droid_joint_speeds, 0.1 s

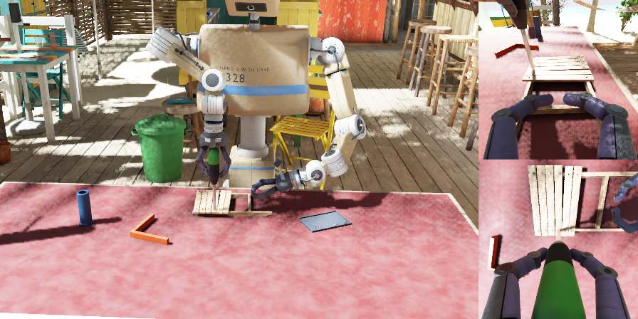R joints 106 4 -124 91 -57 14 87, 398 -115 158, 2 -1 -100, 0 100 -1, 28, tips 0 -22 145, 0 23 146. L joints 18 19 -36 74 -58 8 93, 322 5 54, 5 -94 -35, -100 -5 0, 12, tips 0 15 130, 0 -14 131. Torso joints 541. Base. Camera 1936 49 828, -93 -5 -37, -5 100 0

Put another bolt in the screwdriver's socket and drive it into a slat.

[0.00, 0.00, 0.00, 0.00, 0.00, 0.00, 0.00, 0.90, 0.000, 0.000, 0.000, 0.000, 0.000, 0.000, 0.00, 0.00, 0.00, 0.00, 0.00, 0.00, 0.00, 0.90, 0.000, 0.000, 0.000, 0.000, 0.000, 0.000, 0.000, 0.000, 0.000, 0.00]
